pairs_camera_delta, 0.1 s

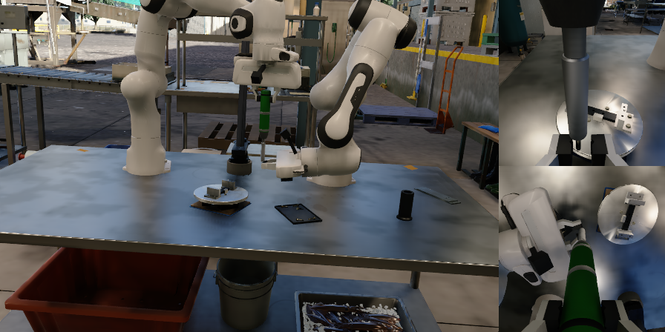R 48 -201 1447, -4 96 26, -94 -13 31, 30. L 49 -5 1505, -100 4 9, 7 -26 96, 14. Camera 1309, 4 -96 -27

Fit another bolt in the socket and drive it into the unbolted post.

R: position x=+0 y=+1 z=+2 rotation rx=+0.4 ry=-0.1 rz=+0.1 grip=-30 | L: position x=+1 y=+0 z=+0 rotation rx=-0.1 ry=-0.1 rz=+0.1 grip=+4
